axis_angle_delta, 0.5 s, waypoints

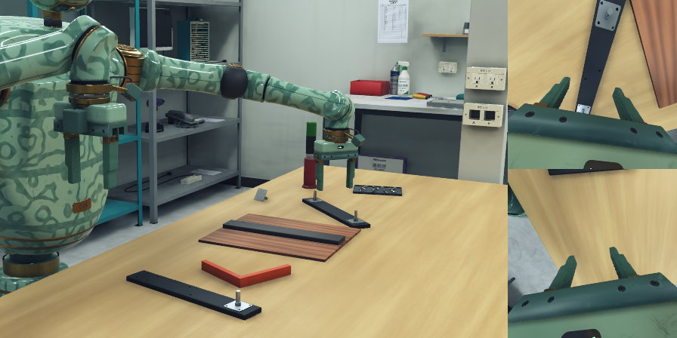R 439 -311 257, 0 0 -100, 100 -4 0, 62. L 526 589 82, 0 0 -100, -66 -75 -1, 80. Base. Camera 1165 -1198 502, -43 88 -20, 89 45 2

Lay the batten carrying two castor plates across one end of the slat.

right position: 0.0 0.0 0.0
left position: -0.1 -0.1 -6.7; rotation: -0.20 -0.43 -0.88 0.7
base: 0.0 0.0 0.0
